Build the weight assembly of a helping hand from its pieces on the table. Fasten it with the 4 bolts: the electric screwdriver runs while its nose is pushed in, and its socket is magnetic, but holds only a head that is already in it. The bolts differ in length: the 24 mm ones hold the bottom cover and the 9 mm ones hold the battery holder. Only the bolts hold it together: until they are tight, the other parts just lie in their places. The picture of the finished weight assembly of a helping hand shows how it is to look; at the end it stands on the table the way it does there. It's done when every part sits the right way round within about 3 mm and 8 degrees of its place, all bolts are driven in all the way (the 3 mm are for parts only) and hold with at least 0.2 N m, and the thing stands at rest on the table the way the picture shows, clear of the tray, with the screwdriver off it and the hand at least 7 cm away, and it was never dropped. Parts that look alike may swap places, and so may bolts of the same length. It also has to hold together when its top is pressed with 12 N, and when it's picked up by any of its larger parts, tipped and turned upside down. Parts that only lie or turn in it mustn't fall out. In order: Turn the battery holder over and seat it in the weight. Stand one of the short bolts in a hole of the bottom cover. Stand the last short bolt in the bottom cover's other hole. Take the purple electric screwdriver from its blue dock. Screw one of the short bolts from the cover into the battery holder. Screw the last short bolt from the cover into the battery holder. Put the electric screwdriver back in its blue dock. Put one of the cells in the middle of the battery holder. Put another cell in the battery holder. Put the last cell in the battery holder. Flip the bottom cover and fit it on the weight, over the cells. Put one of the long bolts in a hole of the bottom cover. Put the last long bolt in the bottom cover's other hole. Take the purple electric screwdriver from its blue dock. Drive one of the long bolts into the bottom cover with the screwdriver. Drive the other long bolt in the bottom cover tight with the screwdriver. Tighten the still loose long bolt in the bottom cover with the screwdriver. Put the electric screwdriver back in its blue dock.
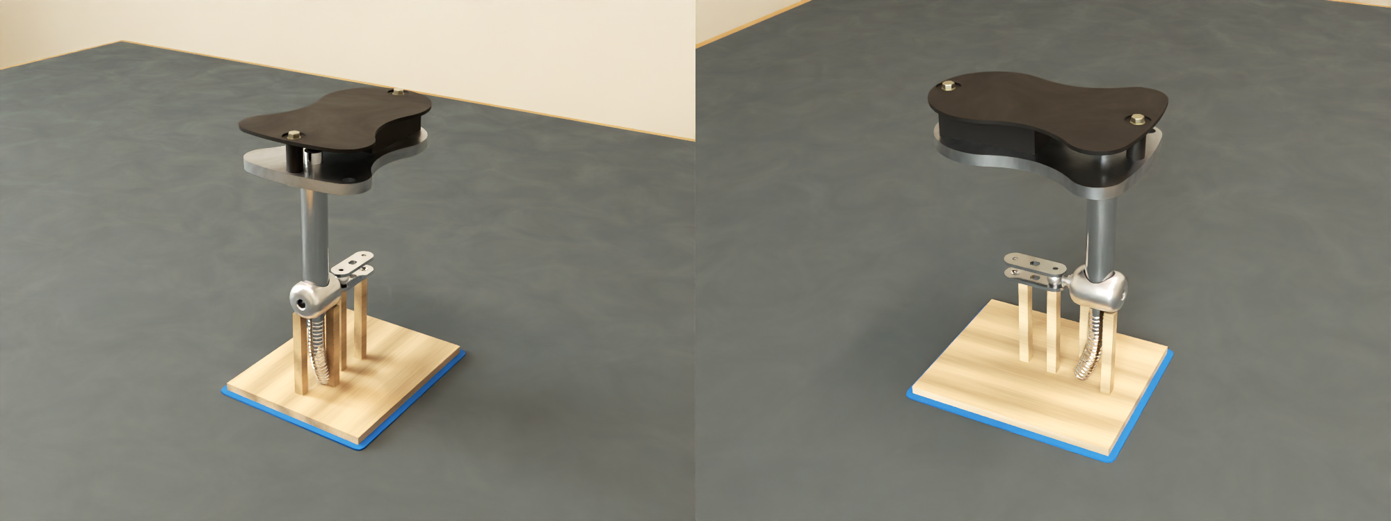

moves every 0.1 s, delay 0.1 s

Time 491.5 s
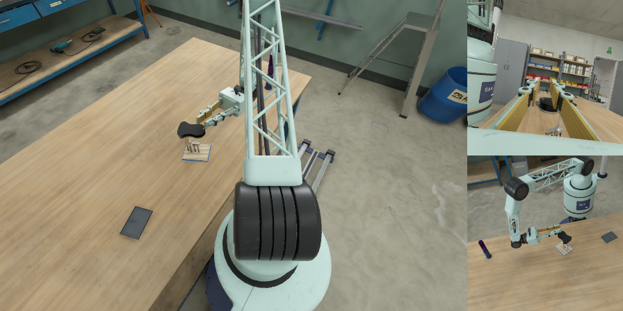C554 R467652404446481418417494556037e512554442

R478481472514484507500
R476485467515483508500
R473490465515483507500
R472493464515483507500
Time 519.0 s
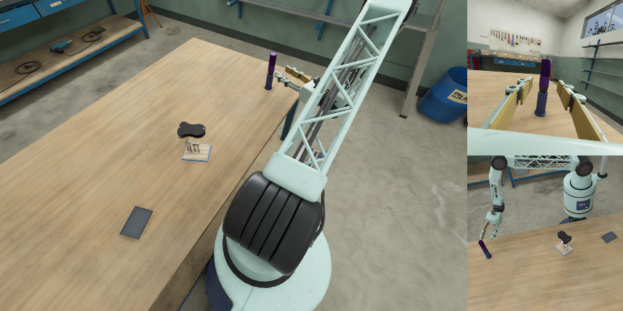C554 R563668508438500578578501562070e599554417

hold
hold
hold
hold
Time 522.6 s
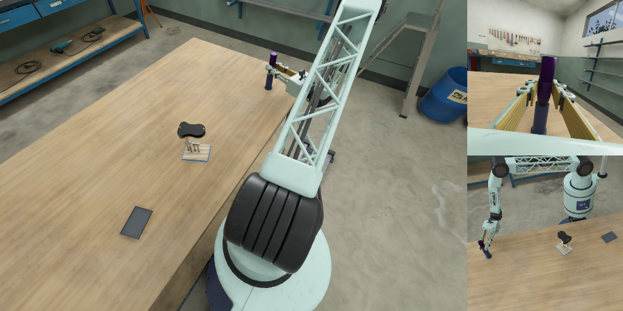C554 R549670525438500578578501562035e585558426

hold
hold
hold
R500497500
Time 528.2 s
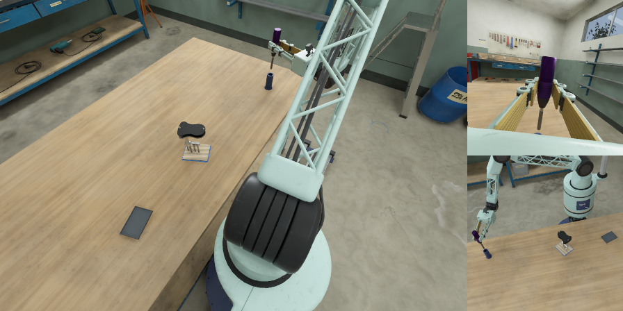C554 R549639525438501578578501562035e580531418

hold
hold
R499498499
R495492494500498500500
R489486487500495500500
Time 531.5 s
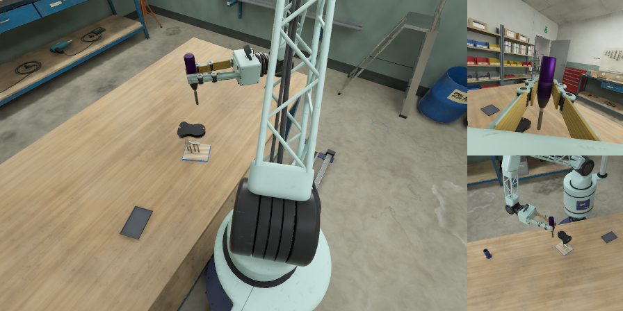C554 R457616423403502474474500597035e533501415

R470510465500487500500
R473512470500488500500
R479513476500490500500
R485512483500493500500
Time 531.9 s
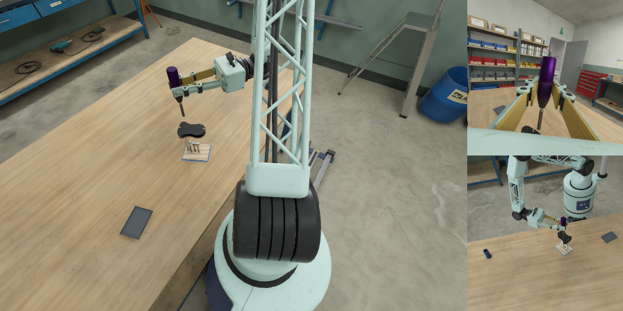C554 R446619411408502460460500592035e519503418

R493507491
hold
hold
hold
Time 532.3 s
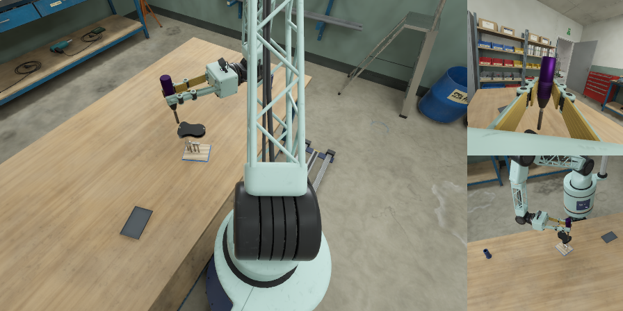C554 R441622405412501453453500588035e514506420

R500500500
hold
hold
hold
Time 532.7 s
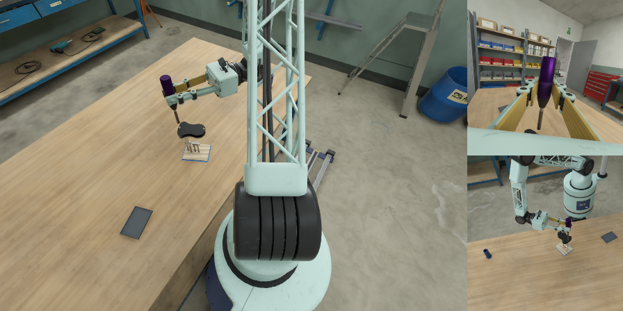C554 R441622405412502453453500588035e514506420

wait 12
R500501499
R500504499
R501506499
R501507499
R501507499
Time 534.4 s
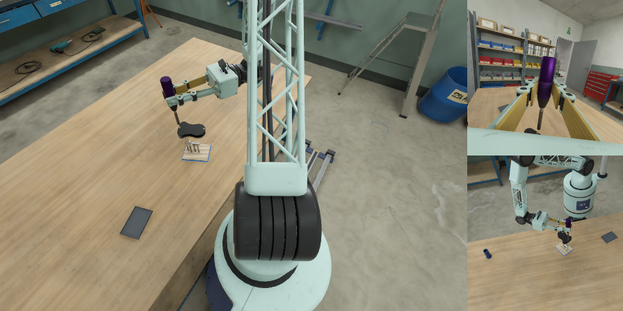C554 R441624405412502453453500588035e514507421

R500506499
R500504500
R500502500
R500501500
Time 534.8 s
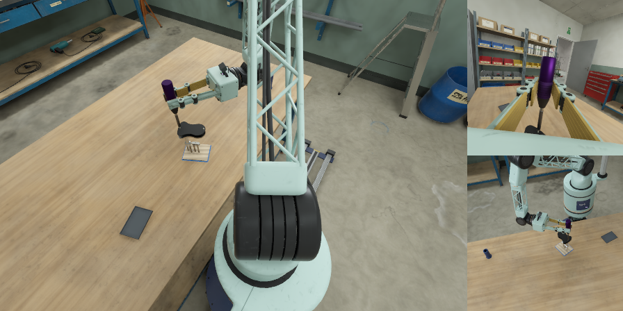C554 R441627404412501453453500588035e514510423

hold
hold
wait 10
R500501500
hold
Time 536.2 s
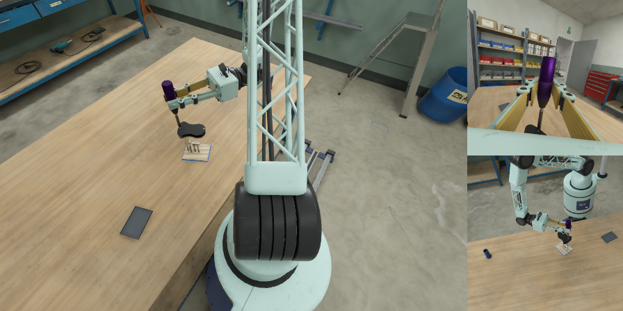C554 R441627404412502453453500588035e514510423

R500501500
R500501500
hold
R500502500
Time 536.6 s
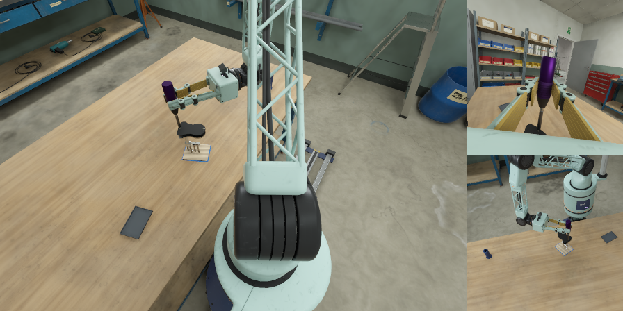C554 R441628405412502453453500588035e514511423

hold
hold
hold
hold
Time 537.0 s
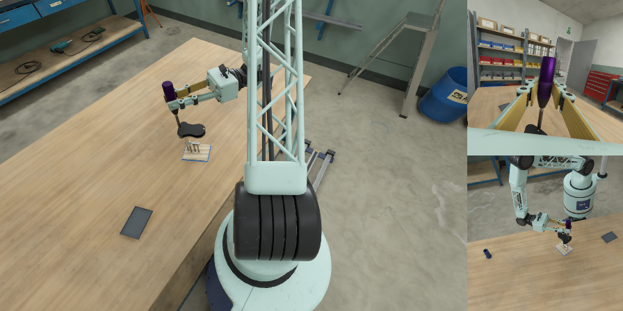C554 R441628404412501453453500588035e514511423

R500502500
hold
hold
hold
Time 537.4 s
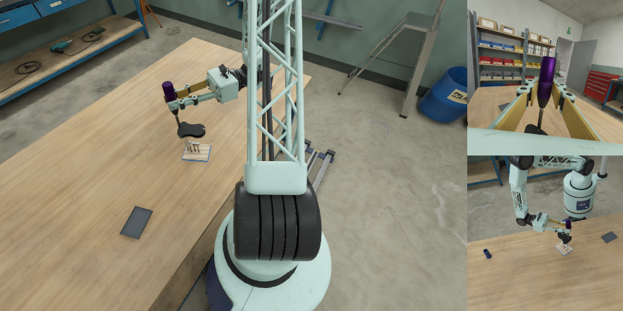C554 R441628404412501453453500588035e514511423

hold
R500501500
hold
hold
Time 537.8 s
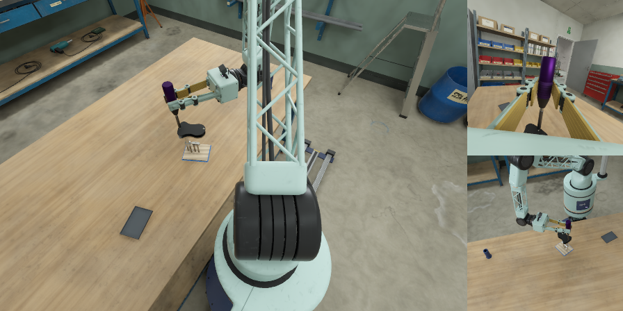C554 R441628404412502453453500588035e514511423

R500502500
hold
hold
hold
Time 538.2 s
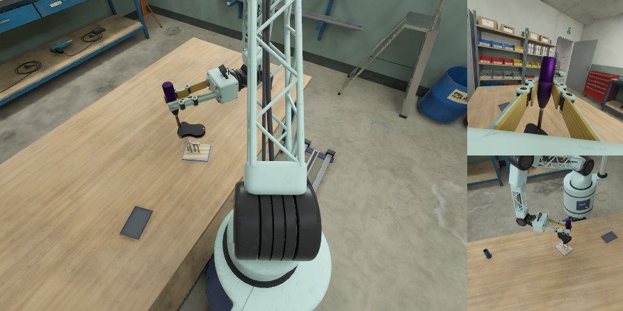C554 R441629404412502453453500588035e514512424

hold
hold
hold
hold
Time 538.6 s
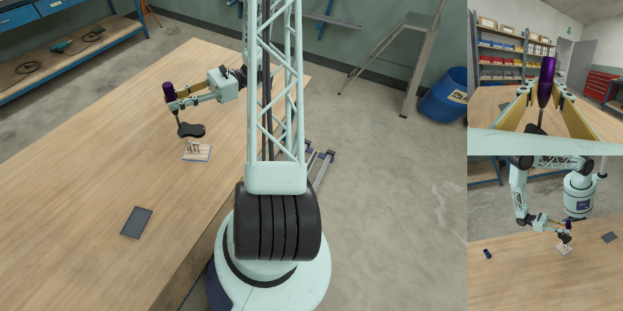C554 R441629404412502453453500588035e514511424

hold
hold
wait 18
R500500501
hold
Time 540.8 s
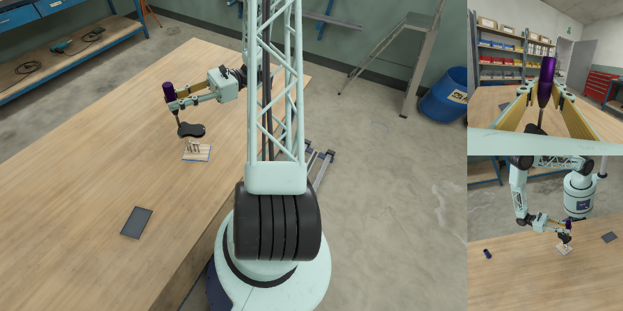C554 R441629404412502453453500588035e514511424

R500499501
R500497500
R500496500
R500495500
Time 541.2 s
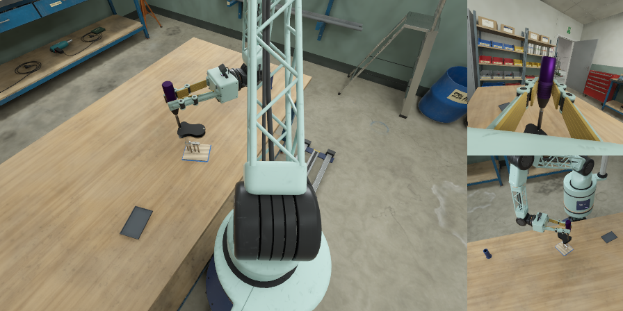C554 R441628405412502453453500588035e514511423

R501496500
hold
R501499501
R500499501
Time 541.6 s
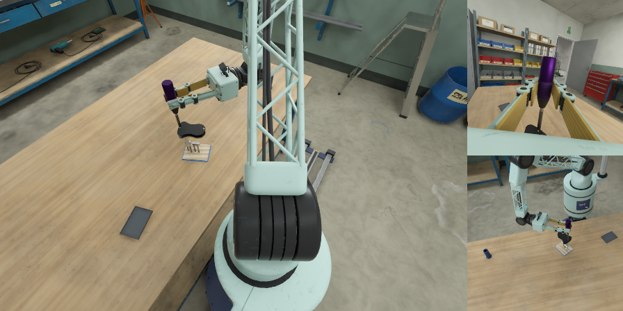C554 R441627405412502453453500588035e515510422

hold
hold
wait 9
R500499499
hold
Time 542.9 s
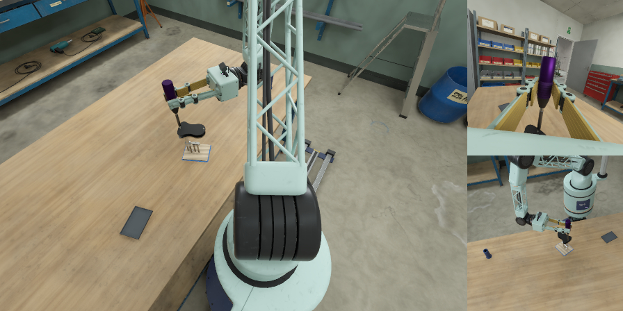C554 R441627405412502453453500588035e515510422

hold
hold
R500500499
hold
hold
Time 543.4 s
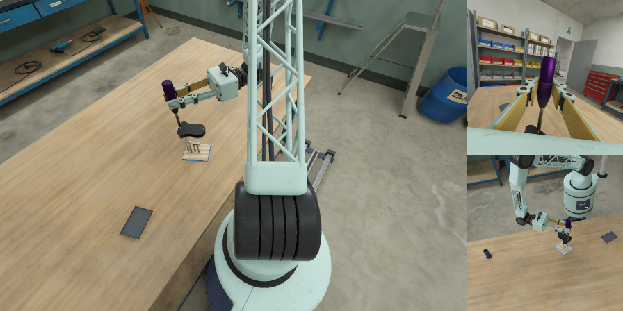C554 R441627404412502453453500588035e515510422

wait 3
R500500500
R500501500
R500502500
R500503500
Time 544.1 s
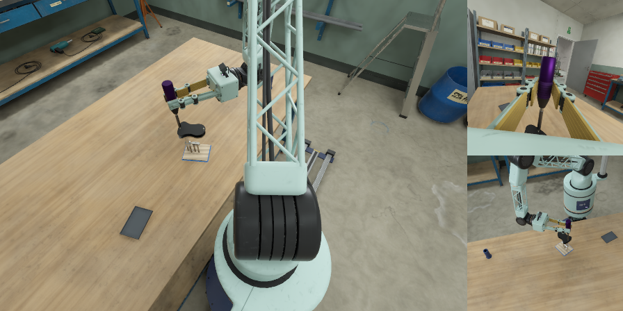C554 R441627404412502453453500588035e515510423

R500503500
R500503500
R500502500
R500502500
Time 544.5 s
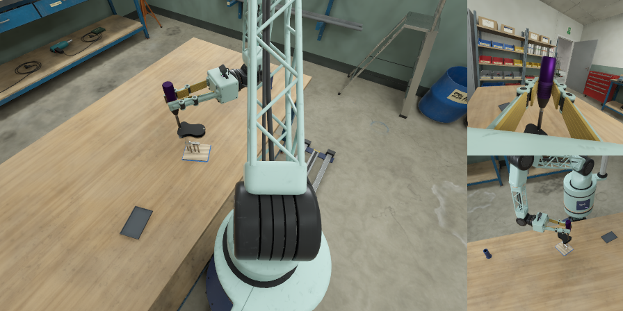C554 R441628404412501453453500588035e514511424

R500502500
hold
hold
hold
R500502500
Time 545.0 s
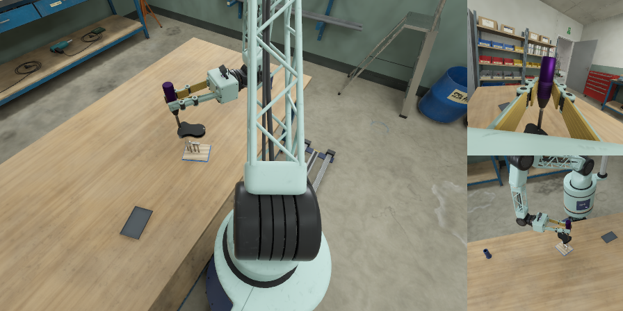C554 R441629404412501453453500588035e514512424

hold
hold
hold
hold
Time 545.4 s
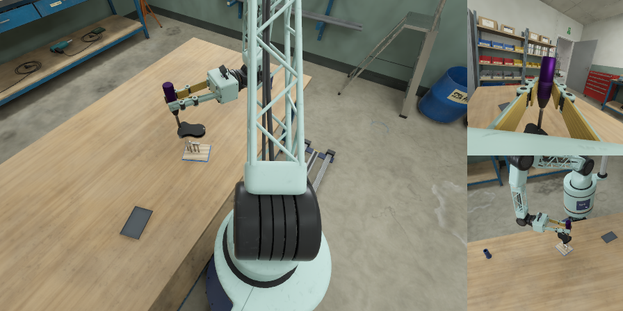C554 R441629404412501453453500588035e514512424

R500502500
hold
hold
R500502500
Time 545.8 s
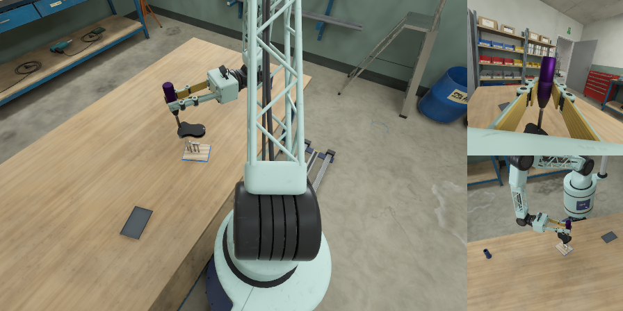C554 R441629404412501453453500588035e514512424

hold
hold
hold
hold
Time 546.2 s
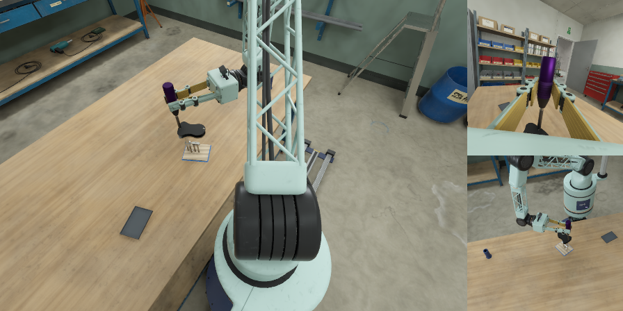C554 R441629404412501453453500588035e514512424

hold
hold
hold
hold
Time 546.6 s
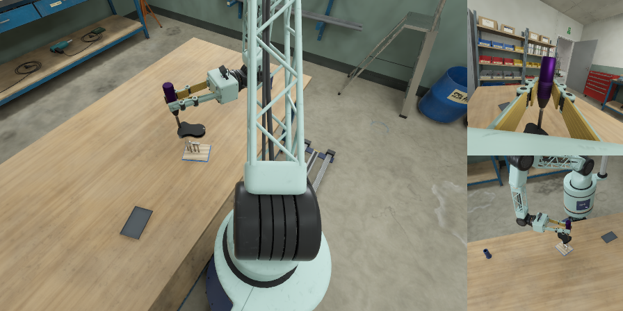C554 R441629404412501453453500588035e514512424

hold
hold
hold
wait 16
R500501500
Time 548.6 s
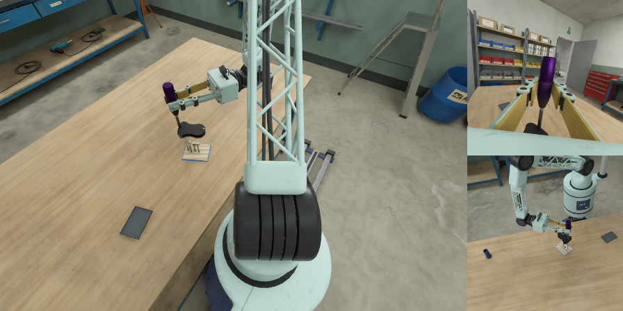C554 R441629404412501453453500588035e514512424

R500499500
R500498500
R500497500
R501496501
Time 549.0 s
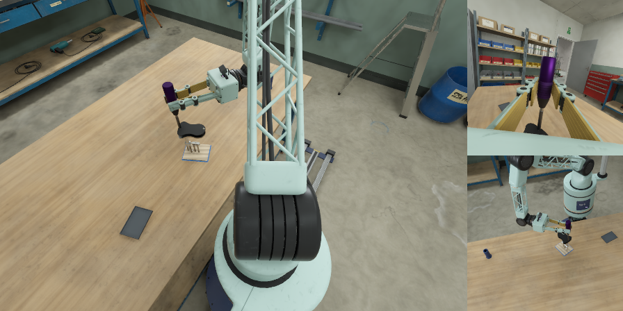C554 R441629404412502453453500588035e514512424

hold
R501497500
hold
hold
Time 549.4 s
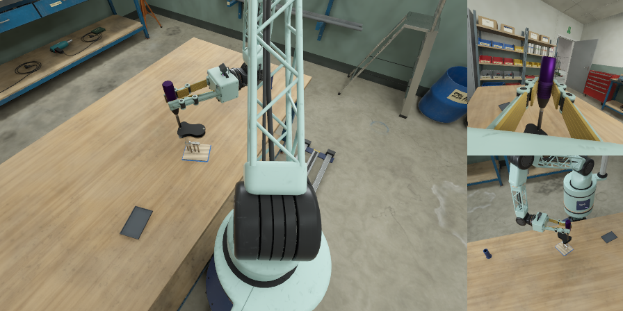C554 R441628405412502453453500588035e515510423

hold
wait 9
R500501500
R500502500
R500502500
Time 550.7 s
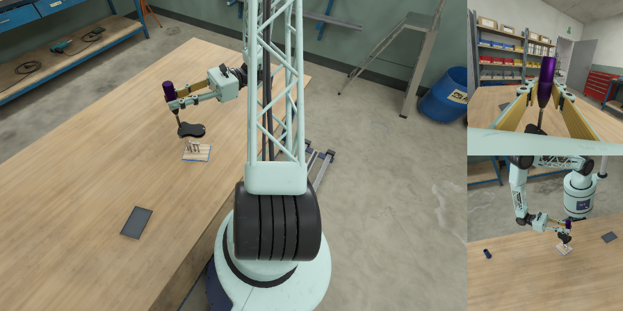C554 R441628404412502453453500588035e515510423

R501502500
R500503500
hold
hold
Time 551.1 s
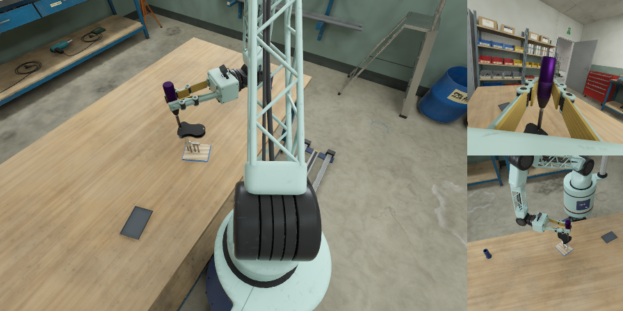C554 R441629405412501453453500588035e515512424

hold
R500502500
hold
hold
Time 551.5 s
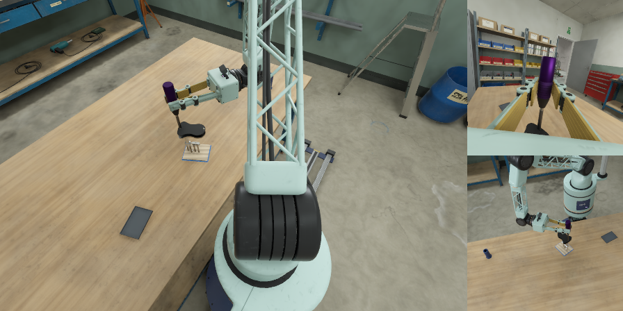C554 R441629404412501453453501588035e515512424

R500502501
hold
hold
hold
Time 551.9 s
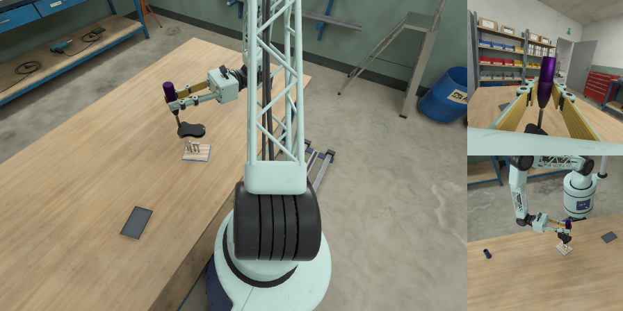C554 R441629405412501453453500588035e515512424

hold
hold
hold
hold
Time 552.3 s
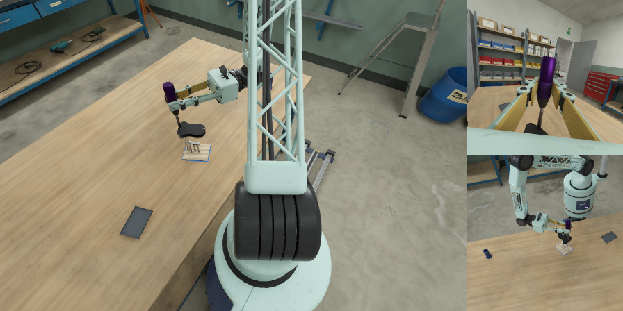C554 R441629405412501453453500588035e515512424

hold
hold
hold
hold
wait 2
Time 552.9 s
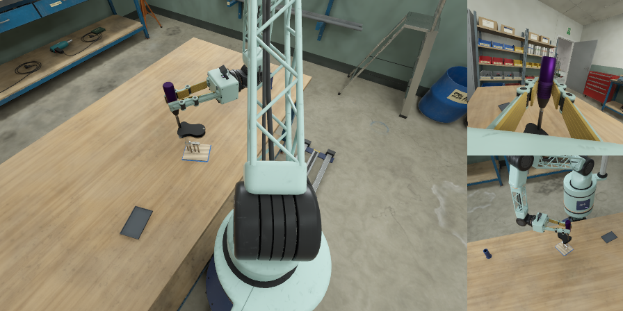C554 R441629405412501453453500588035e515512424

hold
R500500500
R500498500
R500497500
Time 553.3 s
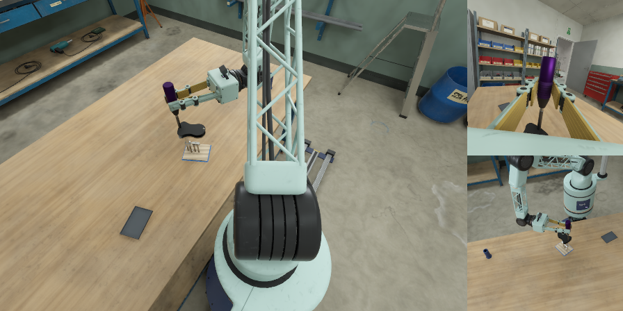C554 R441629404412501453453500588035e515512424

R501496500
R501495500
R500496499
R499497499
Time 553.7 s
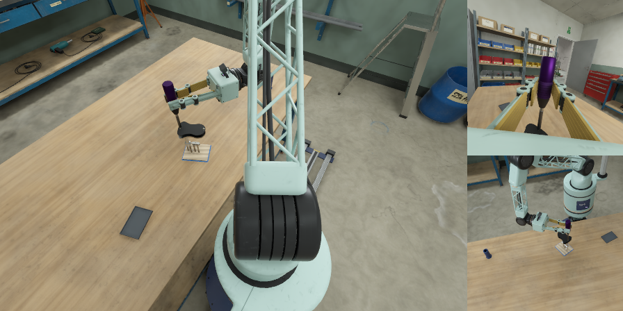C554 R441628404412502453453500588035e515511423

hold
hold
hold
R500499500
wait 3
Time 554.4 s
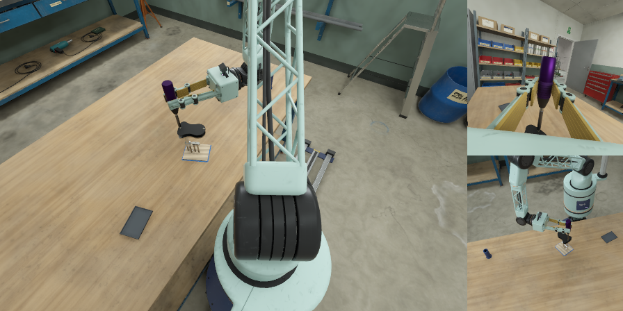C554 R441627404412502453453500588035e515510423

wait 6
R500501500
R500502500
R500502500
R500502500
R500502500
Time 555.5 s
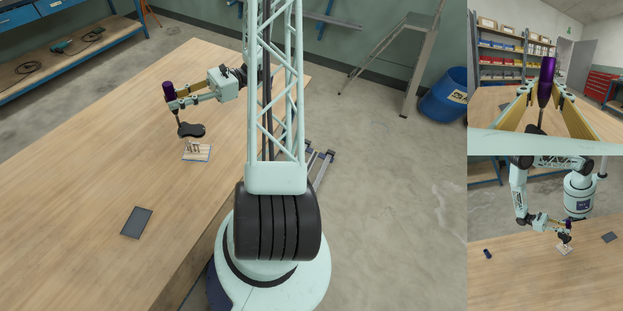C554 R441628404412502453453500588035e515511423

R500502500
R500502500
R500502500
R500503500
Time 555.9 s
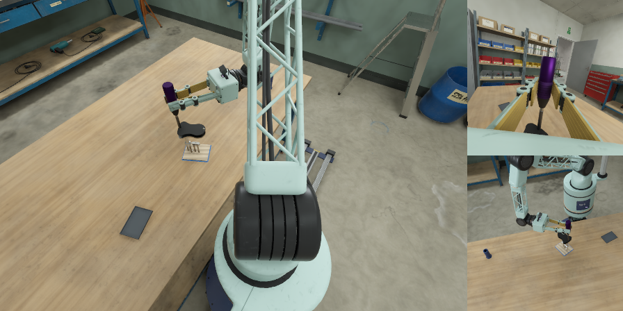C554 R441629404412501453453500588035e514512424

hold
hold
R500502500
hold
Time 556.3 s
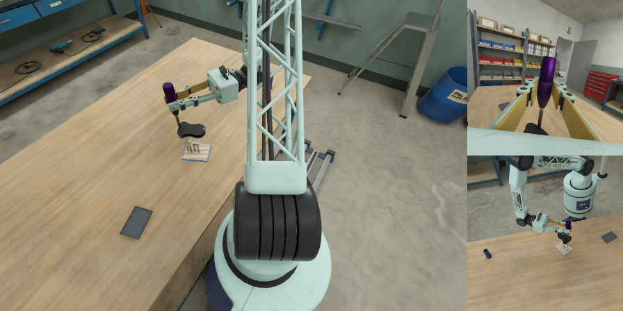C554 R441629404412501453453500588035e514512424

hold
R500502500
hold
hold
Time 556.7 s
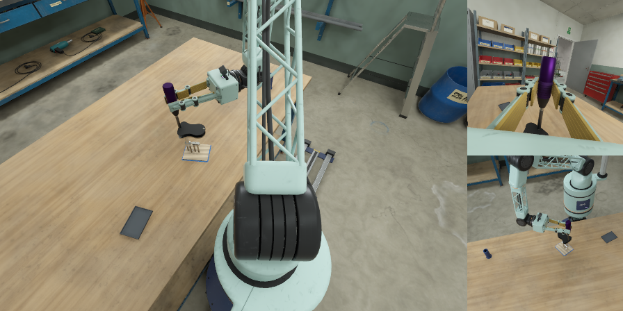C554 R441629404412501453453500588035e514512424

R500502500
hold
hold
R500502500
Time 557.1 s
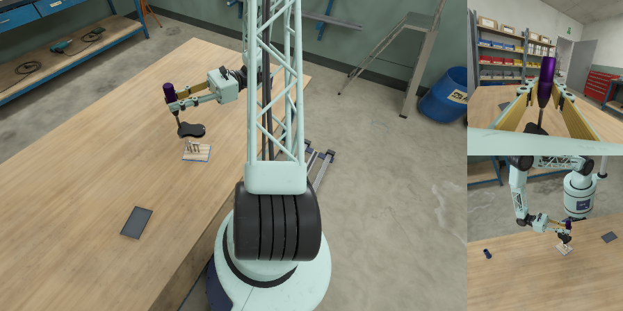C554 R441630404412501453453500588035e514513424

hold
hold
R500502500
hold
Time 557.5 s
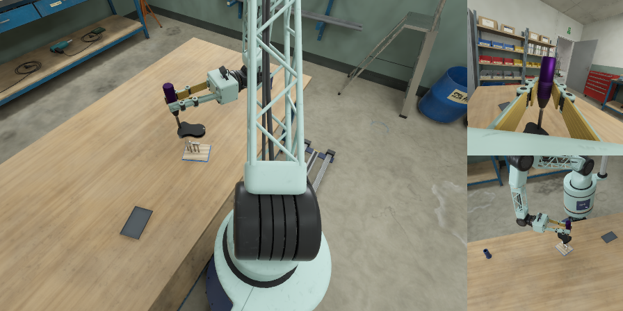C554 R441630404412501453453500588035e514513424

hold
hold
hold
hold
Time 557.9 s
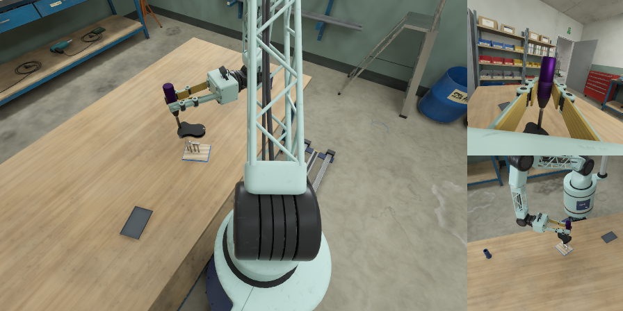C554 R441630404412501453453500588035e514513424

hold
hold
hold
hold
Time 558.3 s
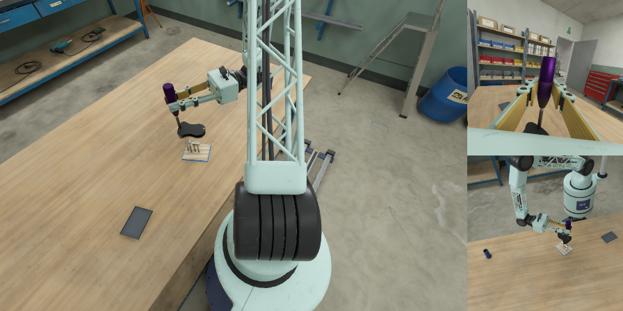C554 R441630404412501453453500588035e514513424

hold
hold
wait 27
R500500500
R500499500
